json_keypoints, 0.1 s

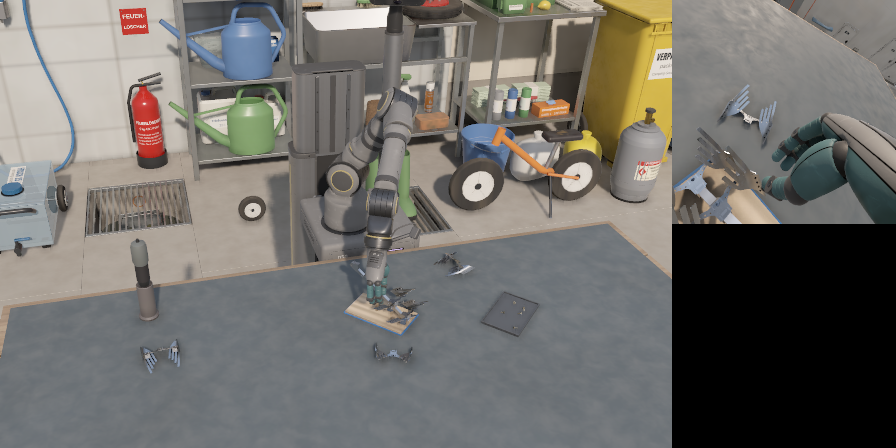R 501 -44 857, -8 19 -98, 77 -61 -18, 18, tips 13 24 104, 18 54 105, 3 54 105. Base. Camera 1736 -502 1843, -82 23 -52, 26 96 1
{"arm": {"points": [510.7, -66.9, 974.0, 486.7, -32.4, 860.0, 515.7, -55.4, 853.2], "thumb": [12.7, 24.1, 104.5], "index": [17.8, 54.3, 105.5], "middle": [3.2, 54.2, 105.4]}, "base": [0.0, 0.0, 0.000]}

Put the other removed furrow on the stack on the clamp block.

{"arm": {"points": [510.8, -68.0, 976.4, 486.7, -33.4, 862.4, 515.7, -56.4, 855.5], "thumb": [12.9, 24.1, 104.5], "index": [17.8, 55.2, 105.6], "middle": [3.3, 54.5, 105.4]}, "base": [0.0, 0.2, 0.000]}
